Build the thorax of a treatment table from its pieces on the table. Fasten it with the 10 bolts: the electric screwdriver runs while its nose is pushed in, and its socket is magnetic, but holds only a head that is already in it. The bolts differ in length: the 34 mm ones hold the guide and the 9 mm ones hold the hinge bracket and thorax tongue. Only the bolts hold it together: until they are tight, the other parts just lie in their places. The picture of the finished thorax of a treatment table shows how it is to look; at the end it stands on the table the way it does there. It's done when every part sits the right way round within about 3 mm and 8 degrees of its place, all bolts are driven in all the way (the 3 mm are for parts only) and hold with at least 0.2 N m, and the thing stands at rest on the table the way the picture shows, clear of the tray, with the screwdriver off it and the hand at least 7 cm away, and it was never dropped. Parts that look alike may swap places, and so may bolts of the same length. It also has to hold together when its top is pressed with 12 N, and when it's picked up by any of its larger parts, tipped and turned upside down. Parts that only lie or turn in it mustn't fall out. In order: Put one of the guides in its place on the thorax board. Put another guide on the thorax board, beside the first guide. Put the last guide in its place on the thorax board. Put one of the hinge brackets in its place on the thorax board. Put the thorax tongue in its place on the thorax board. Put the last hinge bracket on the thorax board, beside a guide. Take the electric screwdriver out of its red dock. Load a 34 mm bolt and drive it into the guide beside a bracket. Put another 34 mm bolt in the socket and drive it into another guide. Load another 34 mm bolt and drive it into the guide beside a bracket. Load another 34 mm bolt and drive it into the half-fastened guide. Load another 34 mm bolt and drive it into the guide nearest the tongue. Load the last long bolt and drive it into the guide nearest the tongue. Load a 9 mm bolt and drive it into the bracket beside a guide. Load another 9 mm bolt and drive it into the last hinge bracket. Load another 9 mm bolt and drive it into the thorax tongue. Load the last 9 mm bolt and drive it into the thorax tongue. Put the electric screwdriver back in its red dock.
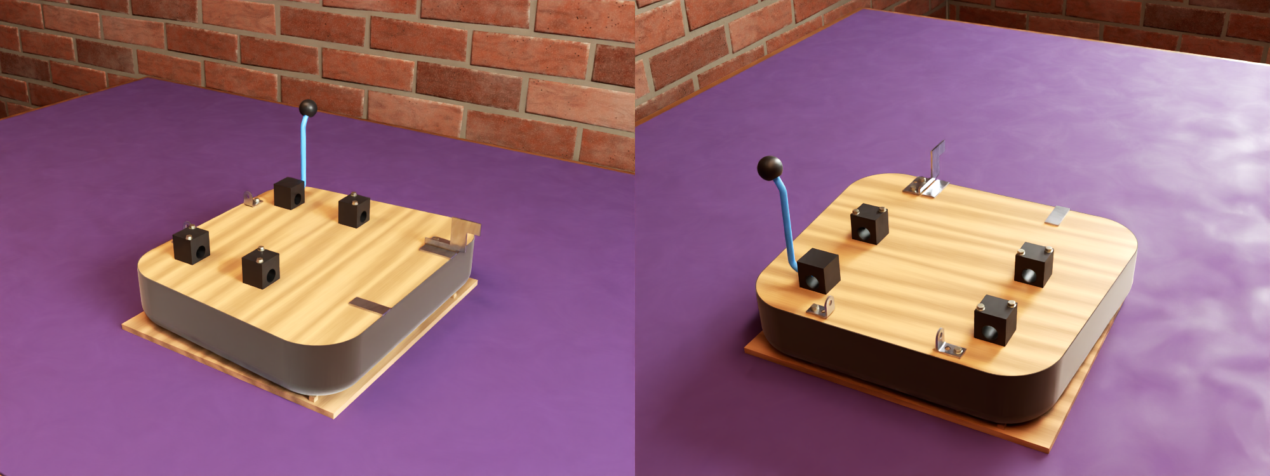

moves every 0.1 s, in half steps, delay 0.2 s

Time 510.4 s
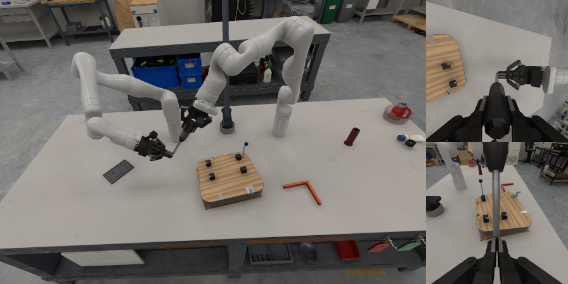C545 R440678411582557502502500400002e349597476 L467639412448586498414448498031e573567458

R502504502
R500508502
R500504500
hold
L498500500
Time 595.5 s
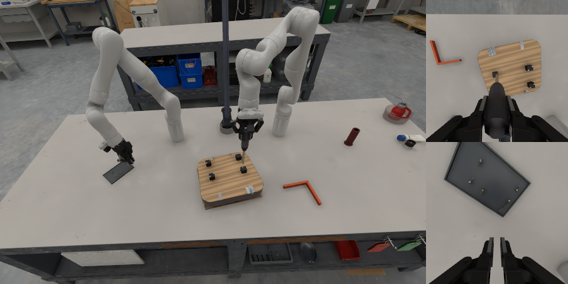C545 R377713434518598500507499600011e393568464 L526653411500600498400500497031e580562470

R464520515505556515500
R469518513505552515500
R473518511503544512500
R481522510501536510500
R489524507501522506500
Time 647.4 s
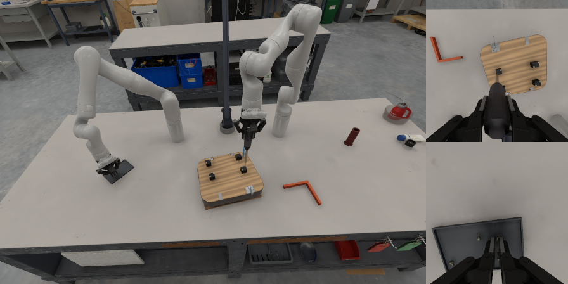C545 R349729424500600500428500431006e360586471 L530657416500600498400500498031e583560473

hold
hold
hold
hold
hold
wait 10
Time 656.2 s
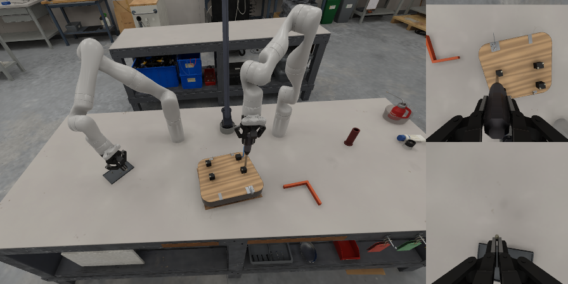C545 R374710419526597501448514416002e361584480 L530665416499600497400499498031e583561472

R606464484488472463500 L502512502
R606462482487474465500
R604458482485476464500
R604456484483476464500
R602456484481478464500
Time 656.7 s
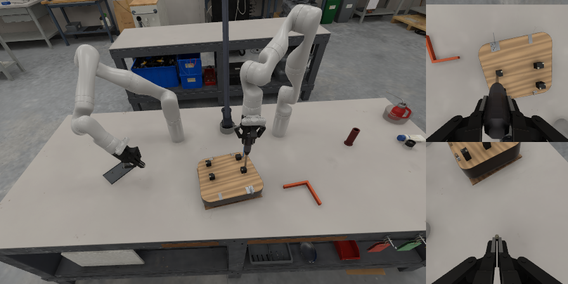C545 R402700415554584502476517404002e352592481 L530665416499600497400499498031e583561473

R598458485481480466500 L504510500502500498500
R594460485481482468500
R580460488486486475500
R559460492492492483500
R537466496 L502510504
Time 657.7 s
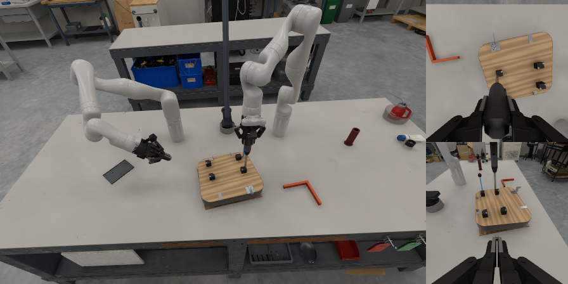C545 R438681410580560503503501400002e343605475 L530665416499600497400499497031e583561472

hold
R500500500498500500500 L504510502
hold
R500500500500500500500
R500500500 L502512504
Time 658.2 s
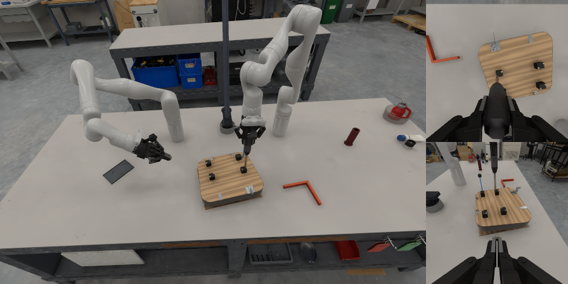C545 R438681410580559502503500400002e343605475 L530665416499600497400499498031e583561472

hold
hold
L502512502
hold
hold
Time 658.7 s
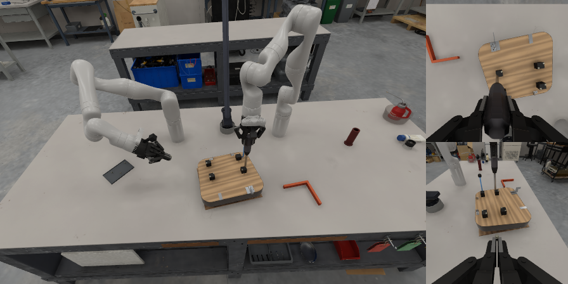C545 R438681410580559503503500400002e343605475 L530666416499600497400499498031e583561472

hold
hold
hold
L504510502
hold
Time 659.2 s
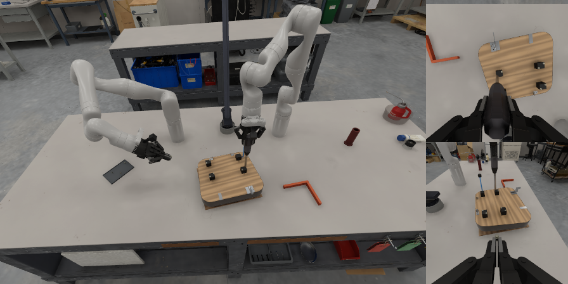C545 R438681410580559502503500400002e343605475 L530666416499600497400499498031e582561472

L502510502
hold
L502512502
hold
hold
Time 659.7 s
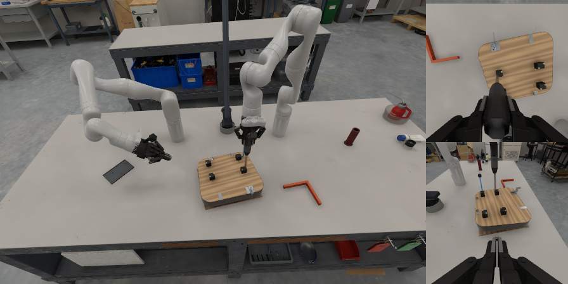C545 R438681410580559502503500400002e343605475 L530666416499600497400499497031e582561472

hold
hold
L502512502
hold
hold
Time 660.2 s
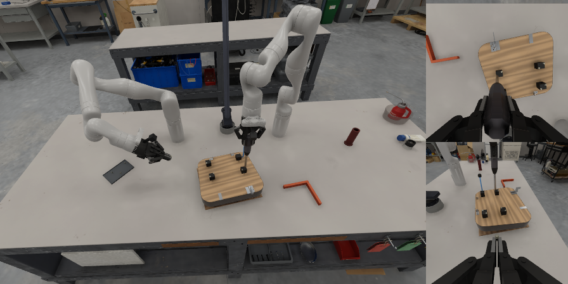C545 R438681410580559502503500400002e343605475 L530666416499600497400499498031e582561472

L504510504
hold
L504512502
hold
L504512502
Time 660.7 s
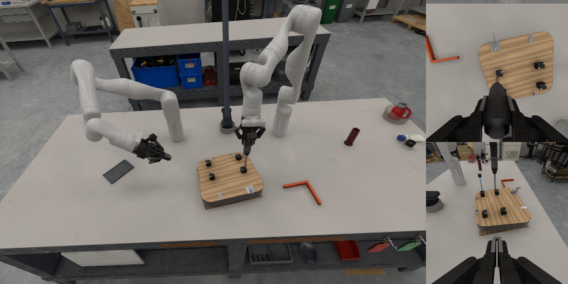C545 R438681410580559502503500400002e343605475 L530666416499600497400499498031e583561472

L502512504
hold
hold
hold
hold
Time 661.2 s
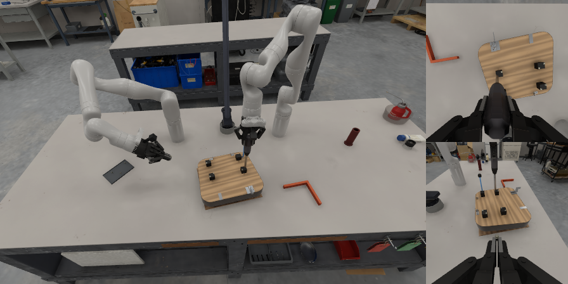C545 R438681410580559502503500400002e343605475 L530666416499600497400499497031e582561472

hold
hold
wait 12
L502502502
L502488502
L492466503502500502500
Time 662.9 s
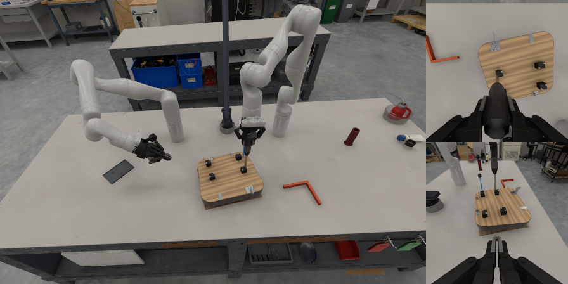C545 R438681410580559502503500400002e343605475 L530666416500600497400499498031e582561472

L472444503501500506500
L442434498501500514500
L416448496500500520500
L400456492500500524500
L398456492499500526500
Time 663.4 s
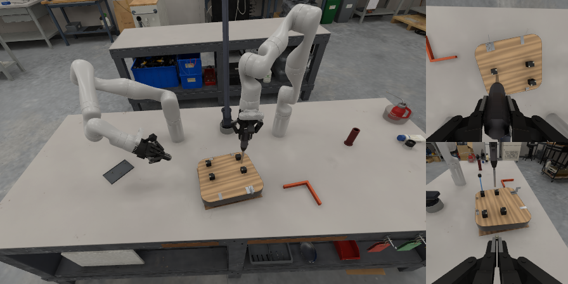C545 R438681410580560503503500400002e343605475 L524657416495600498400495497031e583561473

L398458492499500528500
L398460492497500528500
L398462492497500528500
L396462490499500528500
L398460494499500528500
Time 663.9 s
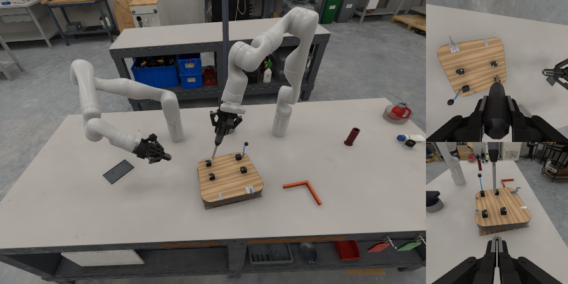C545 R438681410580560503503500400002e343605475 L498646414472596497404472498031e579563469

L404460499499500526500
L416472498498498520500
L434498498499498514500
L456514498499500508500
L476516498
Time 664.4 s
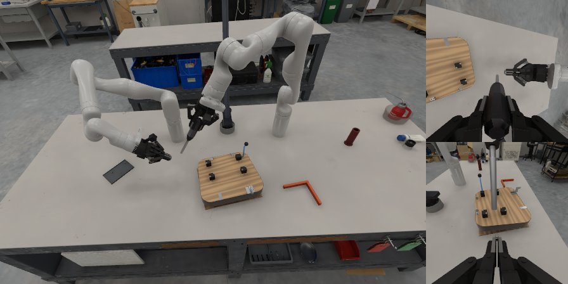C545 R438681410580560503503500400002e343605475 L472637413452588497412452497031e573565463

L488510501
hold
hold
hold
L502498500500500502500
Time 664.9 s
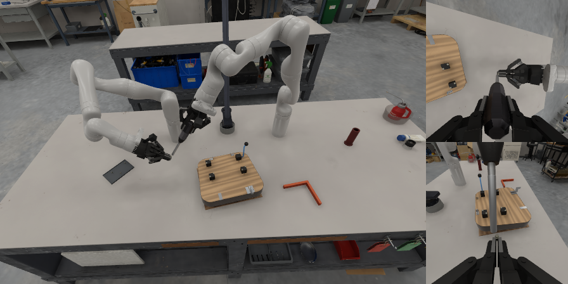C545 R438681410580559502503500400002e343605475 L465640413449586496414449498031e570567461

hold
hold
L500498500
hold
hold
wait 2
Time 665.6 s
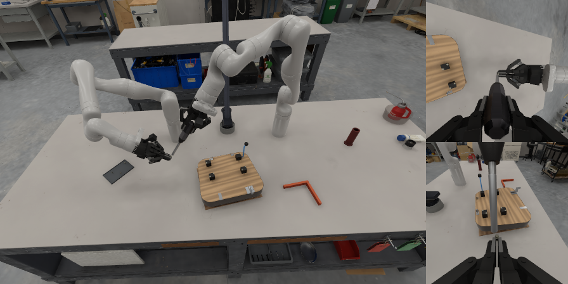C545 R438681410580559502503500400002e343605475 L466640413449586496414449498031e571567461

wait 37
R500500500500500504500
R500500502499500510500
R502498502499500514500
R502496502498500516500
R502496502498498516500
R502498502499498514500
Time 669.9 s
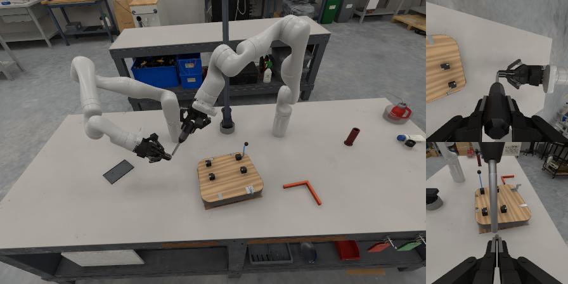C545 R438681410577564502503500400002e346601475 L466640413449586496414449498031e571567461

R502498502499500512500
R502496502499500510500
R502496500499500506500
hold
hold
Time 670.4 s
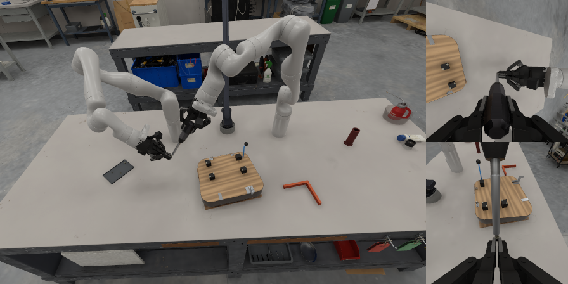C545 R438680411568573502503499400002e354592476 L466640413449586496414449498031e571567461

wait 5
R502500502
R502502502
hold
hold
hold
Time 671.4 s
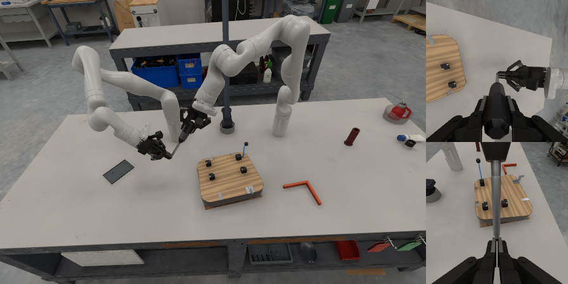C545 R439680411568573502504499400002e354591476 L466640413449586496414449498031e571567461

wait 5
R502496500
R504492502
R506488501
R506486501
R508484501
R512484501
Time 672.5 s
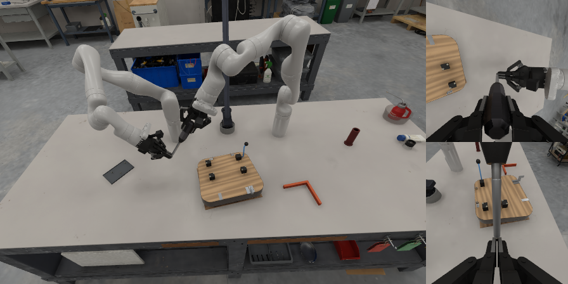C545 R439679411568574502503499400002e355590476 L466640413449586496414449498031e571567461

hold
R504498500
R498504500
R496508500
R496506500
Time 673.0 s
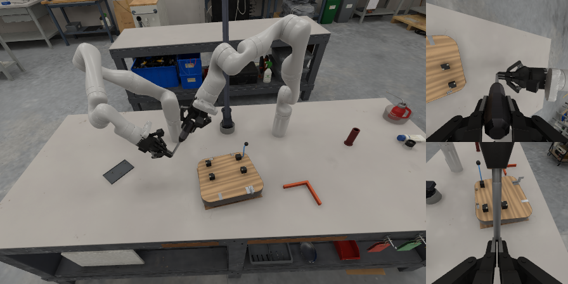C545 R440678411567574502503499400002e356589477 L466639412448586496414448498031e571567462

hold
hold
hold
hold
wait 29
R500500500500500500514
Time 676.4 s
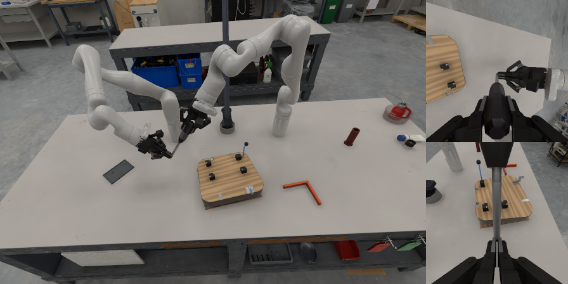C545 R439679411568574502504499400002e355590476 L466640413448585496415448498031e571567462

R500500500500500500506
hold
hold
hold
hold
R498500502
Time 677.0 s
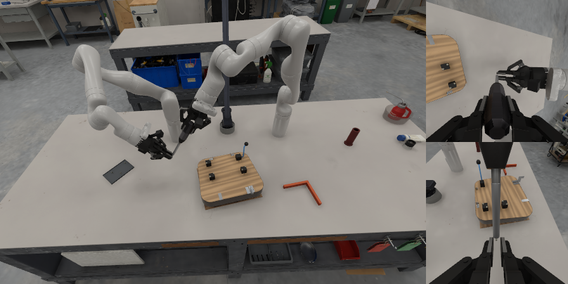C545 R439679411568574502504499400012e355590476 L466641413449586496414449498031e571567461

R490496501
R476490502
R455490506502502504500
R437498512505506511500 L502500502
R423520523512510519500 L507506509501500494500
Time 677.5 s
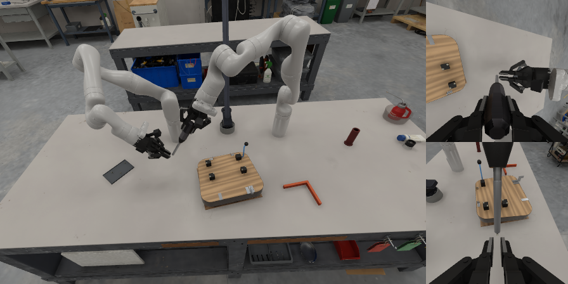C545 R436677411568574502503499400012e355590478 L466640413449586496414449498031e571567461

R415538530516514526500 L514516519499500486500
R414548538517516528500 L525528533500500478500
R414550542517516530503 L538540544501500470500
R415552544515518532503 L549548555502500462500
R417552544513518531503 L554552566502500456500
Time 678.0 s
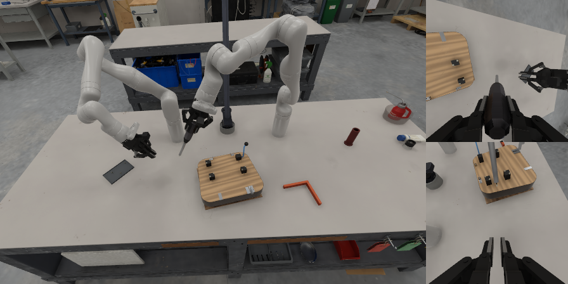C545 R415685419552585504491510401012e359584485 L470645418460591497409459497031e568567463

R416550542513518531496e531474509 L554554564502500456500
R416546540513520533500 L549550555502500460500
R416544540511520533500 L536546542503500472500
R416544540509518533500 L523542528502500482500
R416546538507520533500 L513536511
